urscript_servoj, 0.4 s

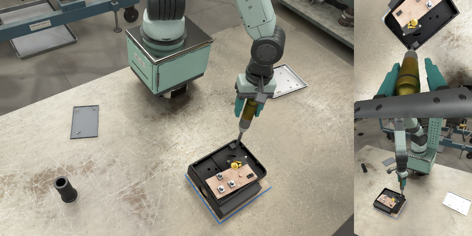R joints 26 27 36 123 -33 33 -112, 408 -1 233, 11 -1 -99, -54 -84 -5, 47. Camera 662 -489 829, -46 40 -80, 57 82 8
servoj([0.4457, 0.4681, 0.6364, 2.1554, -0.5725, 0.5719, -1.9612])
rq_move(128)

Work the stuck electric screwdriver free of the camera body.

servoj([0.4510, 0.4669, 0.6384, 2.1587, -0.5709, 0.5665, -1.9630])
rq_move(130)
